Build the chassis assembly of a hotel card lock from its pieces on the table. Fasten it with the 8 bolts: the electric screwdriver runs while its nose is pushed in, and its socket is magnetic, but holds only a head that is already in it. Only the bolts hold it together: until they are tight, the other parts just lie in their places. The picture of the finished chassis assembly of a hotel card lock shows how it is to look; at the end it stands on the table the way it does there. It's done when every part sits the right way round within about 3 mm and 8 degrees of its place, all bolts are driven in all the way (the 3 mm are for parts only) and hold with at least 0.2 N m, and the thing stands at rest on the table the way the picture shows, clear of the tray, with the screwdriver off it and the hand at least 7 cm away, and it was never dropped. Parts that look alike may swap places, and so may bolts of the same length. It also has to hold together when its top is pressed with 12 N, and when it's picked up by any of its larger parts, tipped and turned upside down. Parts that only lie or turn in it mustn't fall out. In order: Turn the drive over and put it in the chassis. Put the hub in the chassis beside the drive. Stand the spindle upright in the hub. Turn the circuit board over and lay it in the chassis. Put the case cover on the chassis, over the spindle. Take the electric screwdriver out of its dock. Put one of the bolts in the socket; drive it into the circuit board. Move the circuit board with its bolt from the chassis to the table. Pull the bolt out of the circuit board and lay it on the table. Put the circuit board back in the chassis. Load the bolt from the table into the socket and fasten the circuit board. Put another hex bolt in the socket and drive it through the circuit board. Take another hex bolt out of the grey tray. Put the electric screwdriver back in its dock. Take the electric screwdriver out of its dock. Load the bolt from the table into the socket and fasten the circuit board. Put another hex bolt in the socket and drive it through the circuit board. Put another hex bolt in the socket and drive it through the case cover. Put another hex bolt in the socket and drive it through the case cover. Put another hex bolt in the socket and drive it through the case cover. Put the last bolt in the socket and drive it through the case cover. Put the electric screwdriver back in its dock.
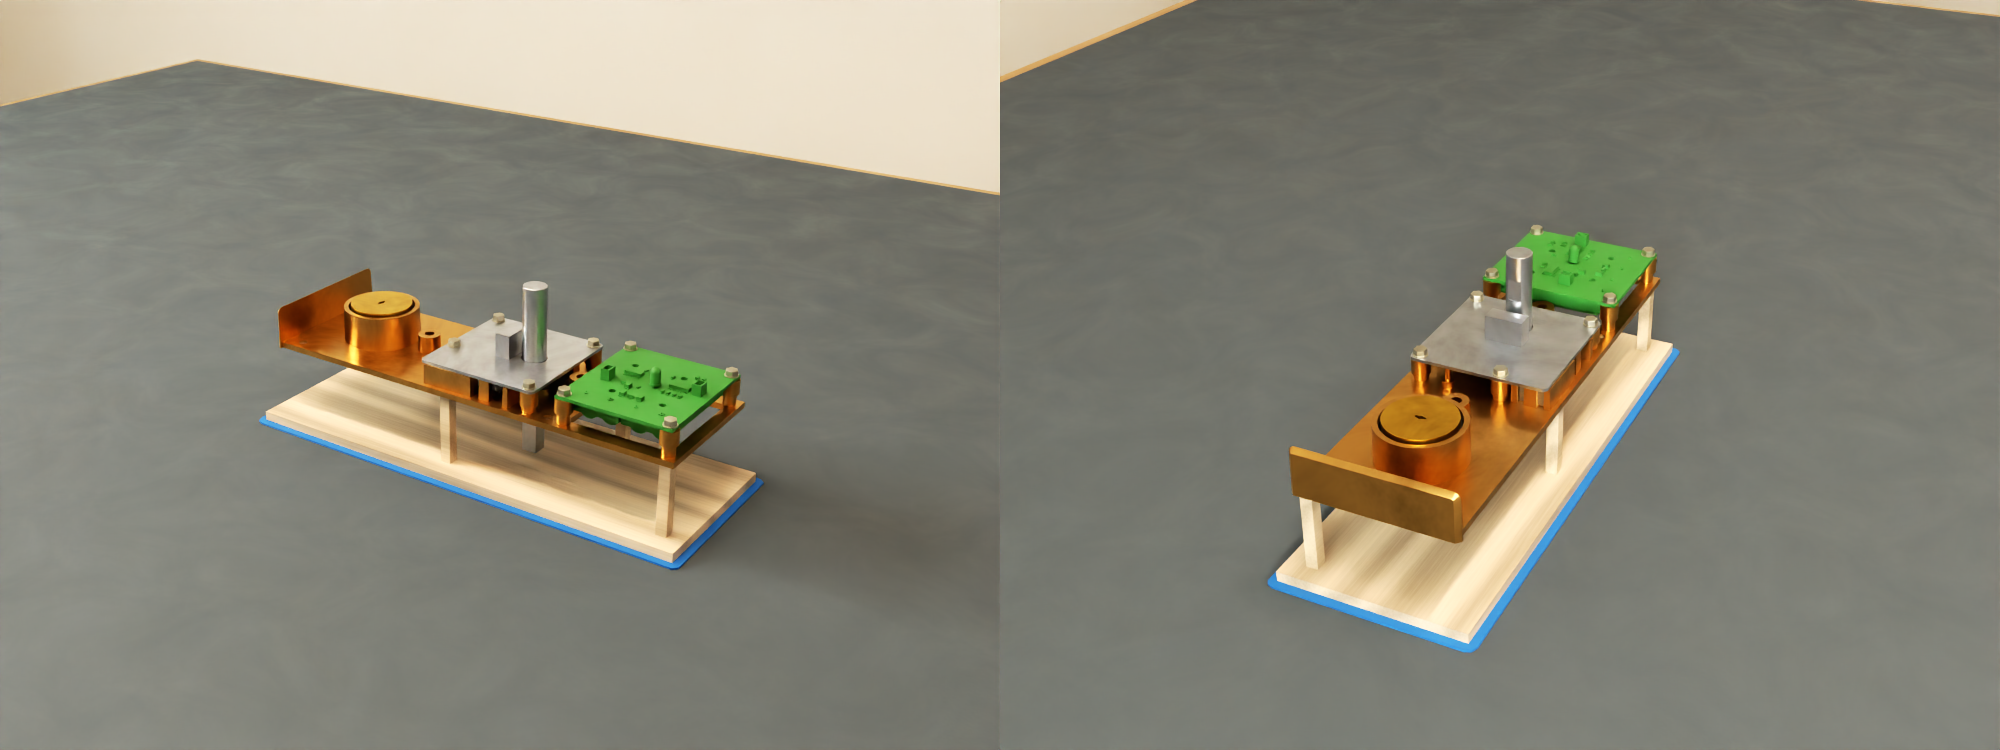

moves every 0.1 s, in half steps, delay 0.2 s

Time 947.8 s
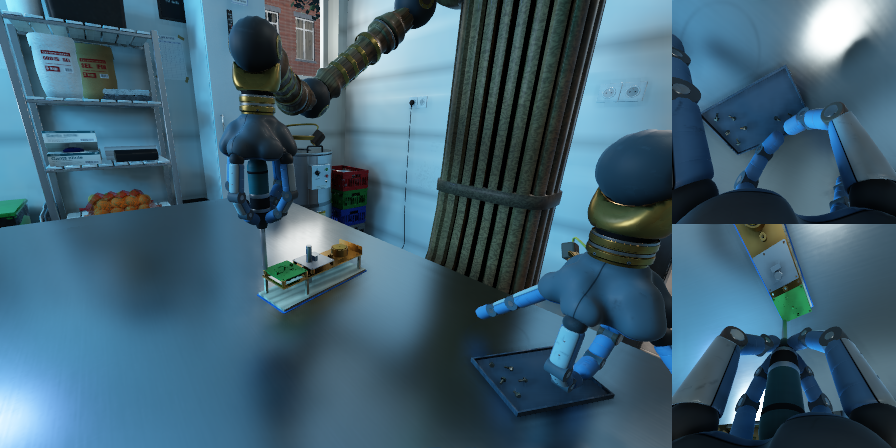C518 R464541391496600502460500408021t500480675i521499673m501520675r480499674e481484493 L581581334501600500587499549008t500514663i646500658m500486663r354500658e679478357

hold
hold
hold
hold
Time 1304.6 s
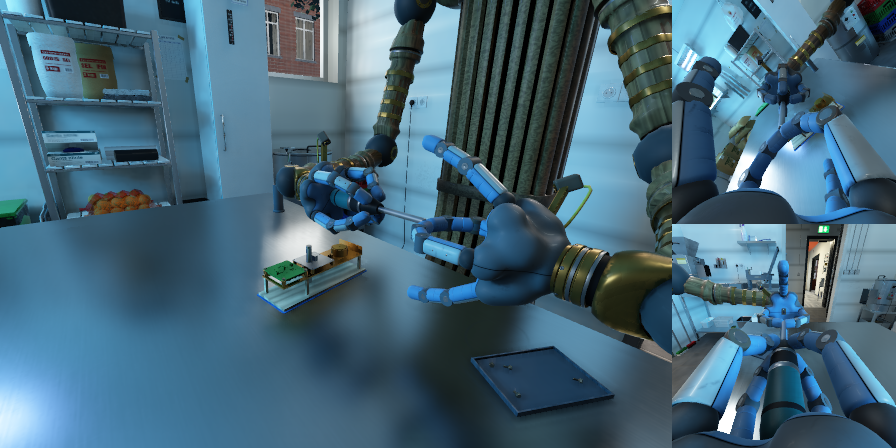C518 R515535383560499420443570457024t500479678i521500678m500523678r477499678e538523520 L533535359441500581581500559000t500507661i616500677m499493661r384500677e641511381

Rt502528482 Lt499491493
Rt502528482 Lt499491493
R502498502t502528482 Lt499491492m505514489
Rt502528482m499461472 Lt499491492
Rt502528482 Lt499491492
Rt502528482 Lt499491492
Rt502528482 Lt499491492
Rt502528482 Lt499491492m506513489
Rt502528481m499461471 Lt499491492
Rt502528481 Lt499491492
Rt502528482 Lt499491493
Rt502528482 Lt499491493m506513490
Rt502528482 Lt499491492
Rt502528482 Lt499491492
Rt502528482 Lt499491492
Rt502528482 Lt499491492
Rt502528482 Lt499493495m503510493
Rt502528482r539500471 Lt500498498m502503498
Rt502528482 Lt500501500m500499500
Rt502528482 Lt500502500
Rt502528482 Lt500502500m500497500
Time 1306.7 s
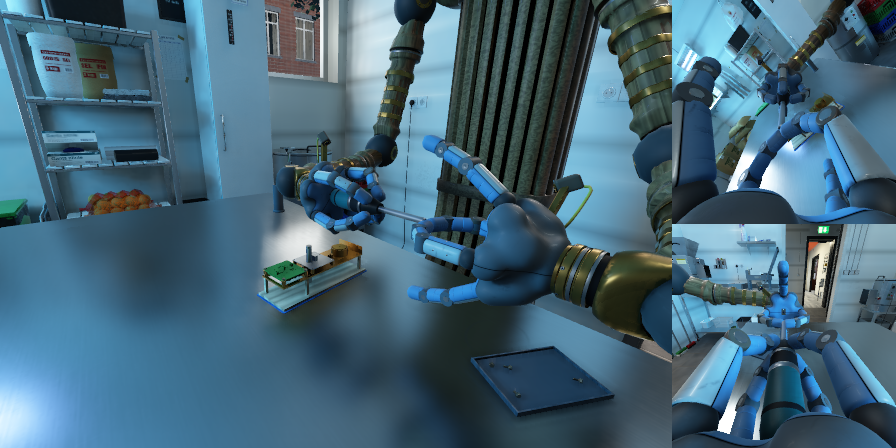C518 R515535383560499420444570457024t500479678i521500678m499523678r477499678e538523520 L533535359441500581581500559000t500507661i616500677m499493661r384500677e641511381

Rt502528482 Lt500503500m501497500
Rt502528482 Lt500507501i507500497m501492501r493500497
Rt502528482 Lt500510502i517500491m502489502r483500491
Rt502528482 Lt500510503i522500486m503489503r483500490
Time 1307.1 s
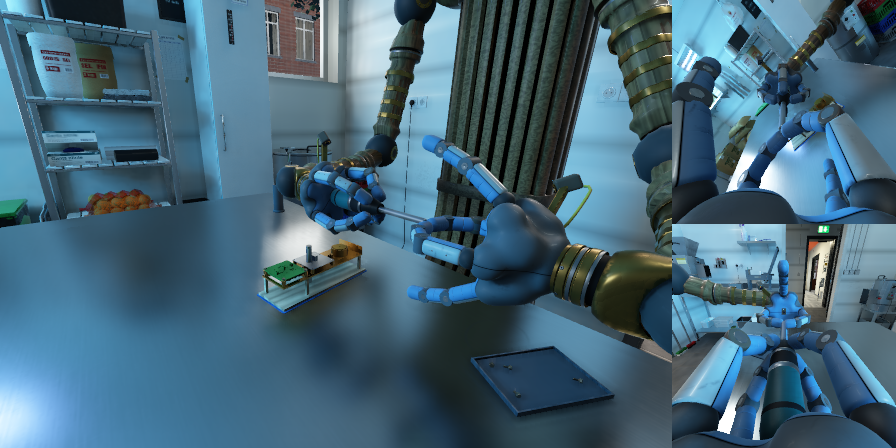C518 R515535383560500420443570457024t500479678i521500678m499523678r477499678e538523520 L533535359441500581581500559000t500510660i617500677m498491660r383500676e641511381

R500496502502500502500t502528481 Lt500504501i519500487r484500489
Rt502528481 Lt500499500i513500490m500500501r485500489
Rt502528481 L504500499i508500494
R499496504t502528481m500461471 L509500494i503500497r493500494
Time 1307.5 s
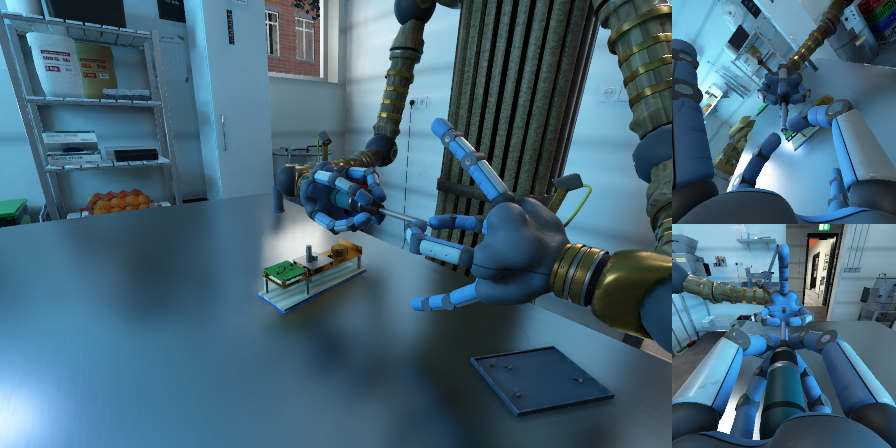C518 R515535383560501420443570458024t500479678i521500678m499523678r477499678e538523520 L533535359441500581581500559018t500518663i642500661m501481663r362500664e641511381

R497496507t502528482r540501471 L514498487498500500500i503500497e504486481
R494496509500500502500t502528482 L519498480496500501500t500497501m500503500r498500498
R488496512503498507500t502528482 L520500480491502504500t500496501m500505500
R485494515505496513500t502528481 L517502484483502507500t500495500m500505500
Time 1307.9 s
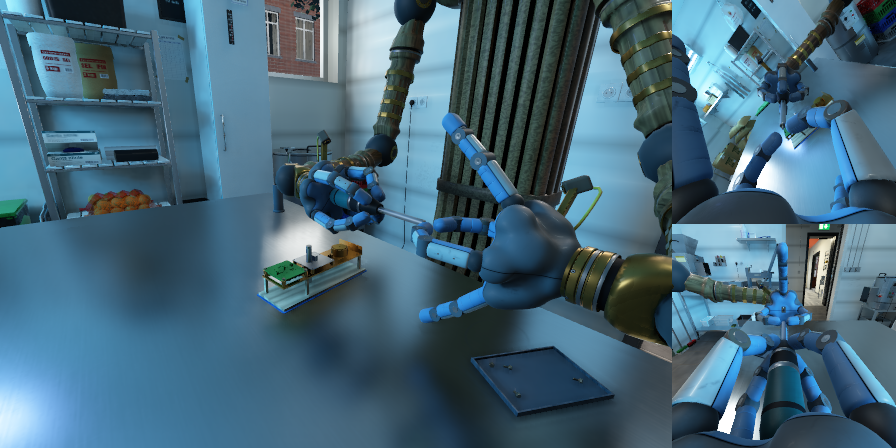C518 R514535384560501420443570458024t500479678i521500678m499523678r477499678e538522521 L535535356441501581581501559013t500516663i645500658m500483663r355500658e642509378

R479490516506494521500t502528481 L514504489476504511500t500495500m500505500
R475488517509494527500t502528482 L513506493470504512500t500495500m500505500
R472488516512492530500t502528482 L512508498468504514500t500495500m500506500
R474488513513490534500t502528482e455490499 L510508500466504515500t500504500m500497500
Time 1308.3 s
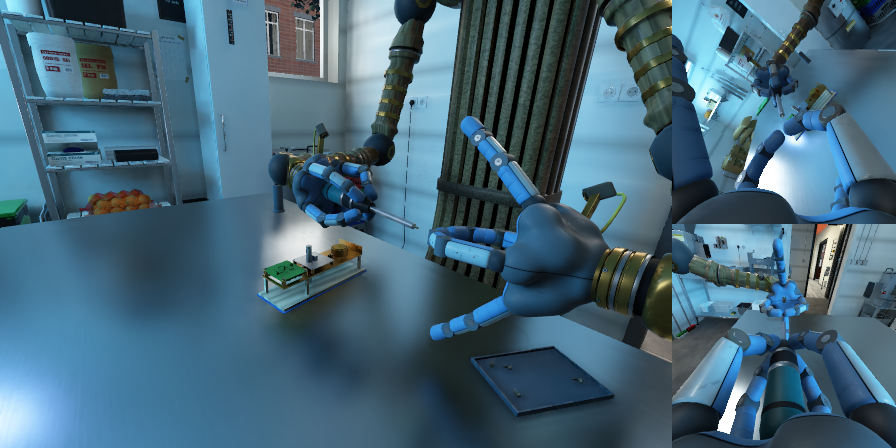C518 R510534387562514423434563459024t500479678i521500678m499523678r477499678e535522521 L539537353442510581581517556001t500510663i646500657m500489663r354500657e643507376

R474486511513490536500t502528481 L510508500466506515500
R472488514513492536500t502528481 L510506498466506515500e513494495
R474488513513492534500t502528482 L510506498466508515500m500498500
R476488511513492534500t502528482 L510508500466510515500
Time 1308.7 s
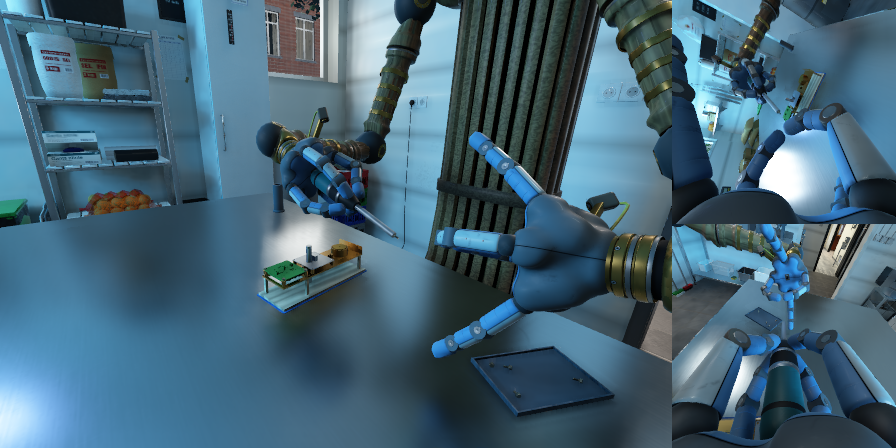C518 R504533389560538430422548459024t500479678i521500678m499523678r477499678e527520520 L541539352443524579580540545007t500513663i646500657m500487663r354500657e646508377

R476488511511490535500t502528482 L510508500468512514500
R474486513511490535500t502528481 L510508500468512512500
R474488513513490534500t502528481 L510508500466512513500
R476486513515490534500t502528481 L510506500466512513500
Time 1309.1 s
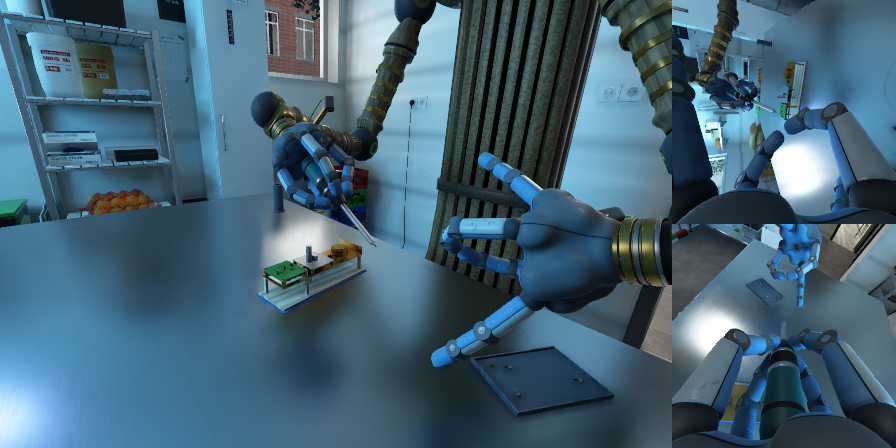C518 R498532392552559438415530457024t500479678i521500678m499523678r477499678e519517519 L543542351447537576577558526008t500514663i646500657m500487663r354500657e648507377

R476486511514488532500t502528482 L510506500468514512500e513494493
R476488511516484529500t502528482 L510508500470516512500
R476490511518482527500t502528482m501461471e435464480 L510508498470516512500
R476488511519480527500t502528481 L508508500470518512500
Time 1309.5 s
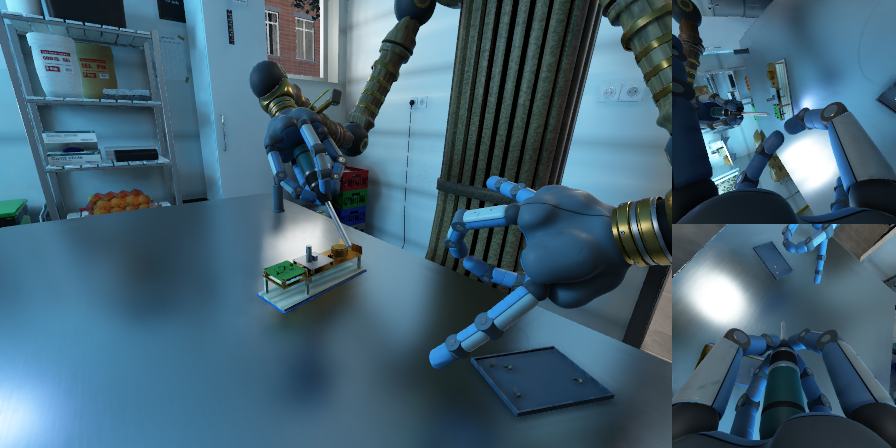C518 R492530394541576450414514451024t500479678i521500678m499523678r477499678e510512516 L545545350450550571572570502008t500514663i646500657m500487663r354500657e652507378

R474488511519480527500t502528482 L510508500469518510500
R476488511519480525500t502528482 L512508500469520510500
R476488511519480525500t502528482 L510508500469520510500
R476488511519480525500t502528482 L508506500469520510500
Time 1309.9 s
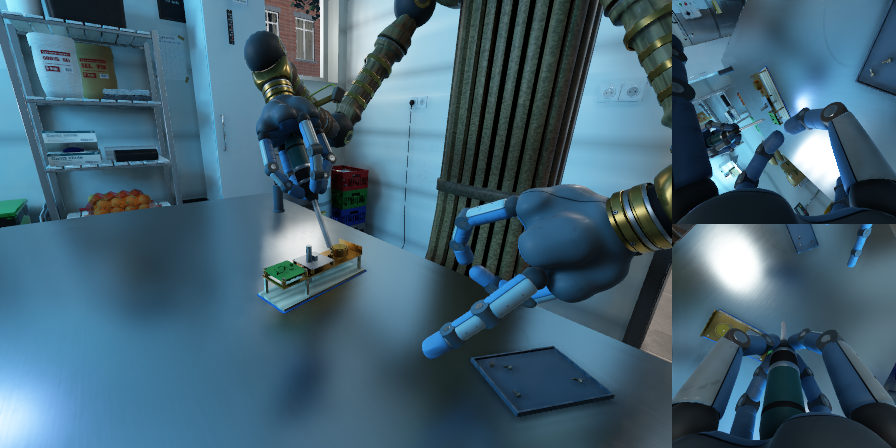C518 R485529396531589467420506440024t500479678i521500678m499523678r477499678e498504511 L548548350454561565564573475008t500514663i646500657m500487663r354500657e654507378

R476490511521480526500t502528482 L510506500471522508500
R476490511521480526500t502528482e443444479 L510504500471522508500e512488488
R478490510519480525500t502528482e430432487 L508504500473524507500
R478492512517480523500t502528482e429426489 L510502500473524505500
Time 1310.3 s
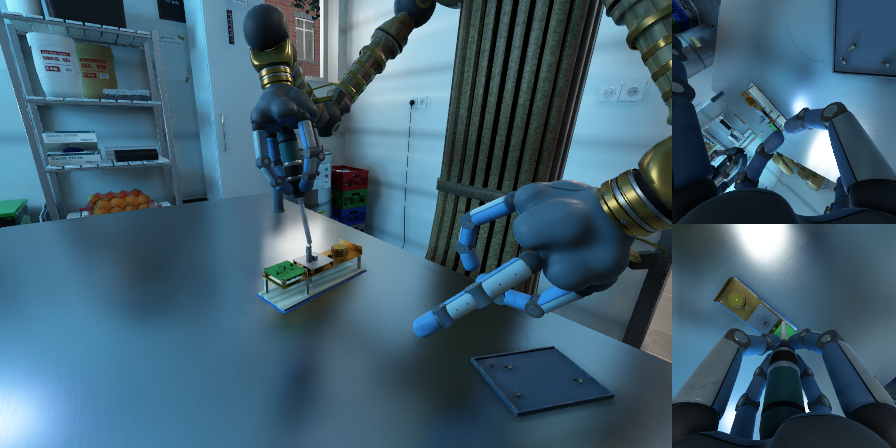C518 R480528398516598486430501429024t500479678i521500678m499523678r477499678e487494506 L550550349460572556552569450008t500514663i646500657m500487663r354500657e657506378

R480500510516484519500t502528482e443434489 L510500500473526505500
R483506509513488516500t502528482e459448490 L508500500473526505500
R491514506508492509500t502528482 L508500500474526505500
R494516503503496506500t502528482 L511500502474526505500
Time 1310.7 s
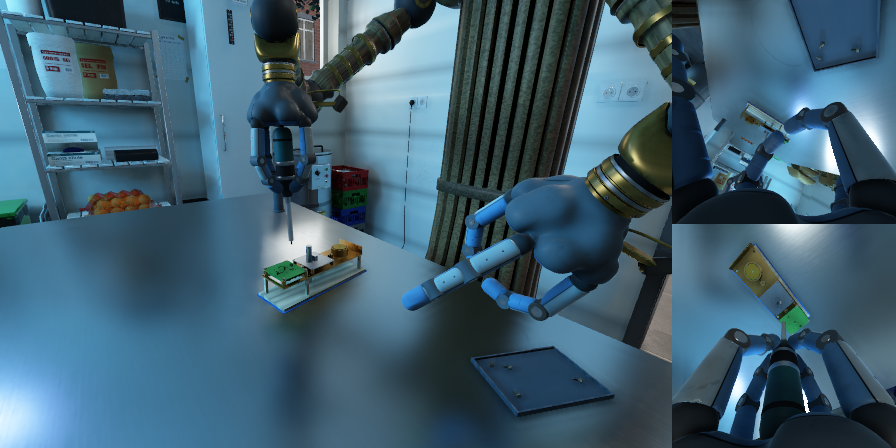C518 R475529401501600499439500420024t500479678i521500678m499523678r477499678e475481504 L552551348466581548537558427008t500514663i646500657m500487663r354500657e660503375

R498514502t502528482 L510500500474528505500
R503508504t502528482 L510500500476528503500
R501502504t502528482 L508498500478528500500
R501498504t502528482 L509500502478530500500
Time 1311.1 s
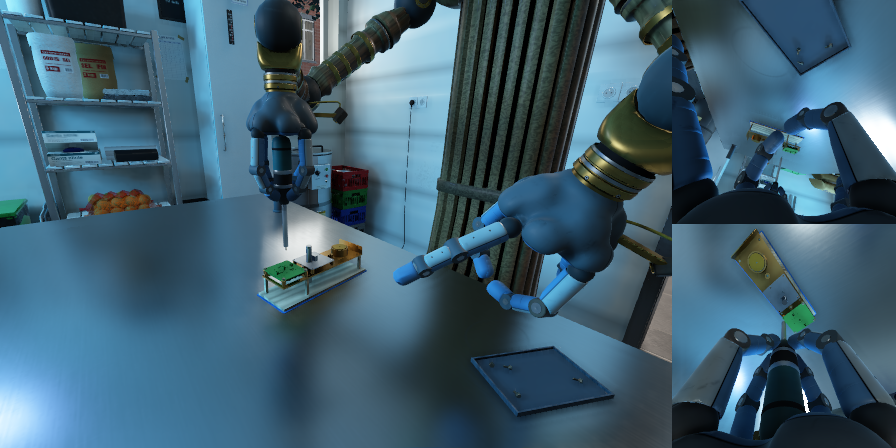C518 R474533401499600500441500419024t500479678i521500678m499523678r477499678e475481504 L554552347473588538517544412008t500514663i646500657m500487663r354500657e662501373

Rt502528482 L510500500478530500500
Rt502528482 L510498500477530498500
Rt502528482 L510500500479530498500
Rt502528482 L508504500479530498500
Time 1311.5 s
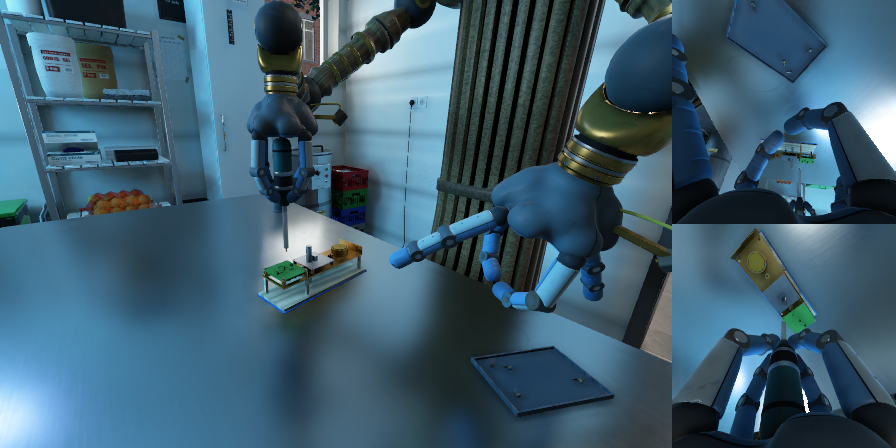C518 R474533401499600500441500419024t500479678i521500678m499523678r477499678e475481504 L557553346480594528496528404008t500514663i646500657m500487663r354500657e665497369

Rt502528482 L508510500479532498500
Rt502528482 L509516502481532496500
Rt502528482 L510522500482532493500
Rt502528482 L508526500482532493500
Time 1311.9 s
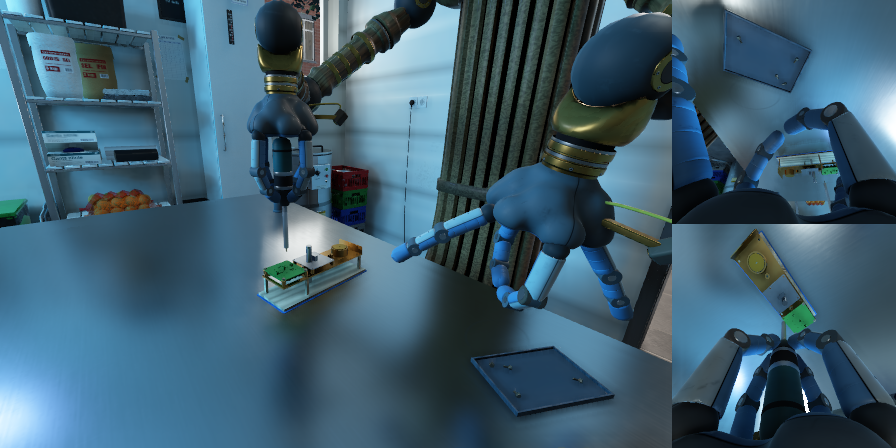C518 R474533401499600500441500419024t500479678i521500678m499523678r477499678e475481504 L559555345488598517473513405008t500514663i646500657m500487663r354500657e666493364

Rt502528482 L510528500482532493500
Rt502528482 L509528502484532493500
Rt502528482i461499471 L508532500487528494500
Rt502528482 L508538500487522496500
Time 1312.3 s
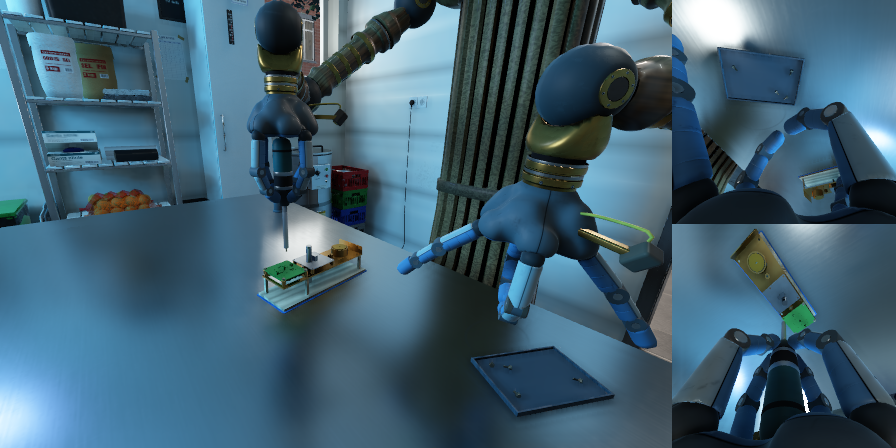C518 R474533401499600500441500419024t500479678i521500678m499523678r477499678e475481504 L561562344496600507450504413008t500514663i646500657m500487663r354500657e665488359

Rt502528482 L507546503489516498500
Rt502528482 L505550503493510497500
Rt502528482 L501550504
Rt502528482 L500544502
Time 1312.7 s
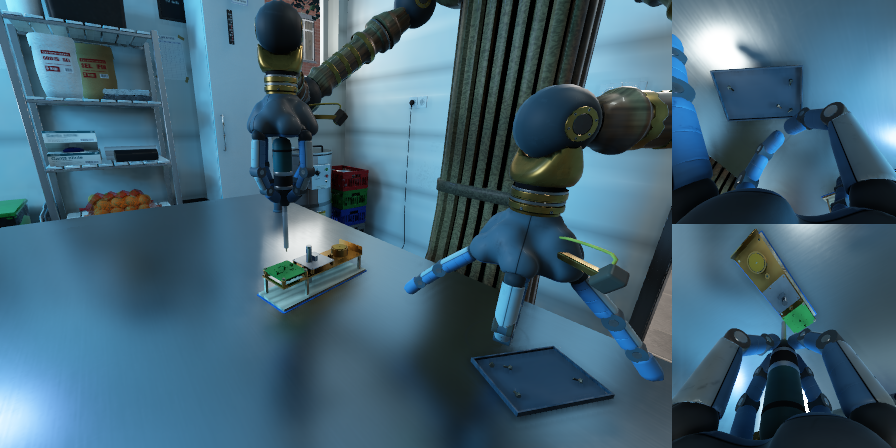C518 R474533401499600500441500419024t500479678i521500678m499523678r477499678e475481504 L562572344500600500439500421008t500514663i646500657m500487663r354500657e664488359

Rt502528482 L500532502
Rt502528482 L500518502
Rt502528482 L501506504
Rt502528482
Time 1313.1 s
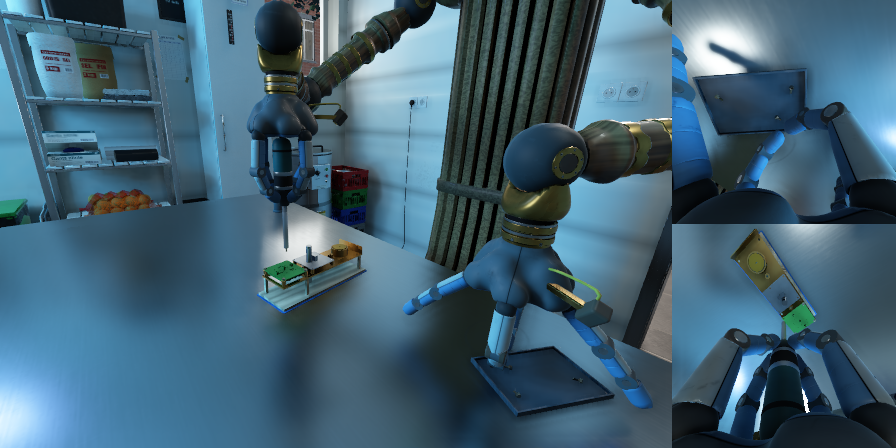C518 R474533401499600500441500419024t500479678i521500678m499523678r477499678e475481504 L562580343500600500439500421008t500514663i646500657m500487663r354500657e662490360

Rt502528482
Rt502528482 L500498502
Rt502528482
Rt502528482
Rt502528482
Rt502528482
Rt502528482
Rt502528482
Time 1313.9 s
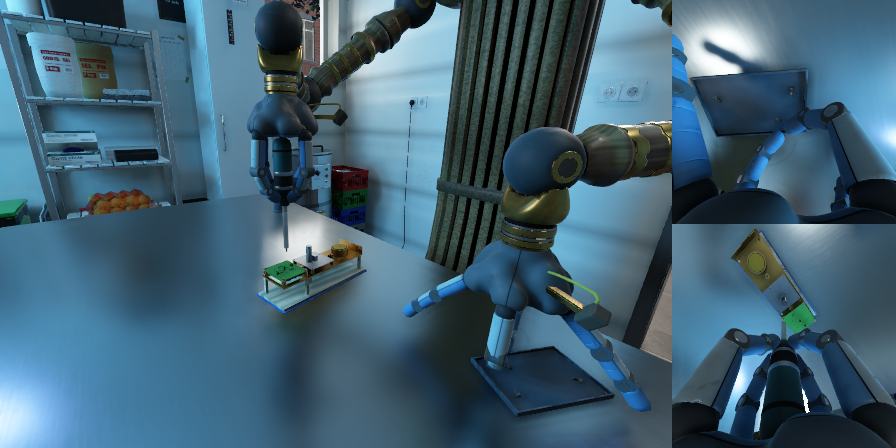C518 R474533401499600500441500419024t500479678i521500678m499523678r477499678e475481504 L562581344500600499439499421008t500514663i646500657m500487663r354500657e663490360

Rt502528482
Rt502528482
Rt502528482
Rt502528482
Rt502528482
Rt502528482
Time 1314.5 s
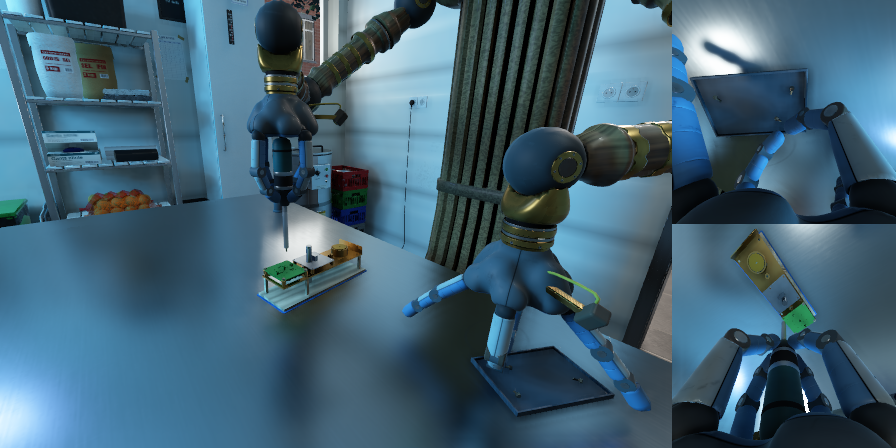C518 R474533401499600500441500419024t500479678i521500678m499523678r477499678e475481504 L562581344500600499439499421008t500514663i646500657m500487663r354500657e663490360

Rt502528482
Rt502528482i461500471
Rt502528482
Rt502528482
Rt502528482
Rt502528482
Rt502528482
Rt502528482
Rt502528482
Rt502528482
Rt502528482
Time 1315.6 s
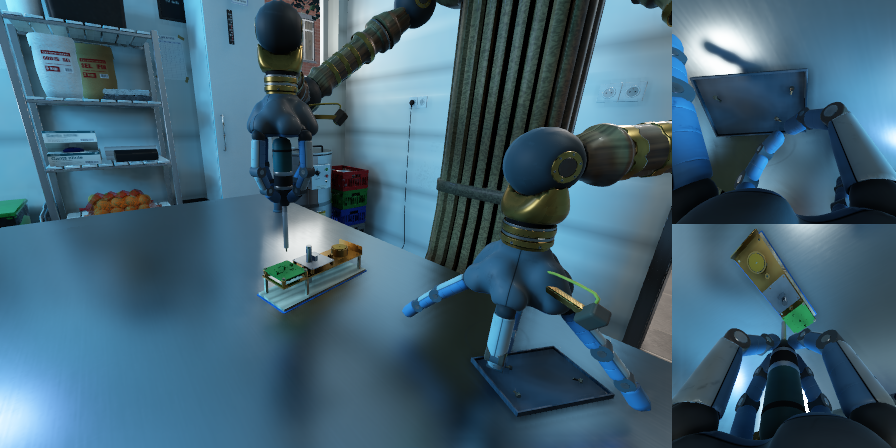C518 R474533401499600500441500419024t500479678i521500678m499523678r477499678e475481504 L562581344500600499439499421008t500514663i646500657m500487663r354500657e663490360

Rt502528482
Rt502528482
Rt502528482
Rt502528482
Rt502528482
Rt502528482
Rt502528482
Rt502528482
Rt502528482
Rt502528482
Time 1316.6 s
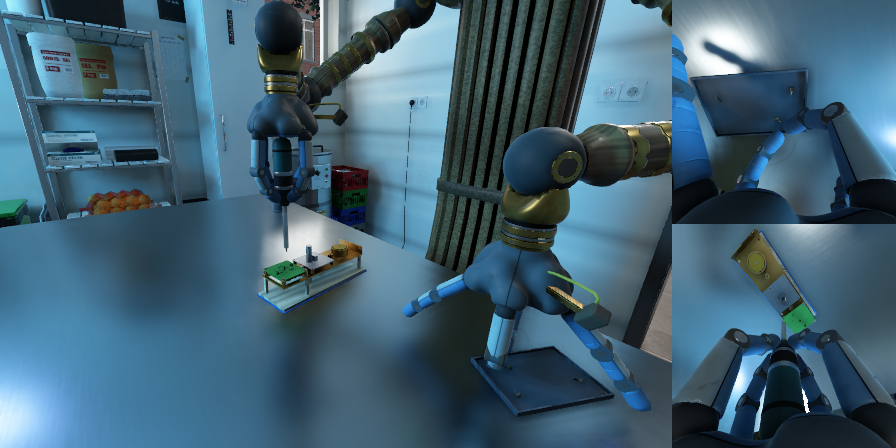C518 R474533401499600500441500419024t500479678i521500678m499523678r477499678e475481504 L562581344500600499439499421008t500514663i646500657m500487663r354500657e663490360

Rt502528482
Rt502528482
Rt502528482m500461472
Rt502528482
Rt502528482
Rt502528482
Rt502528482
Rt502528482
Rt502528482i461499471
Rt502528482
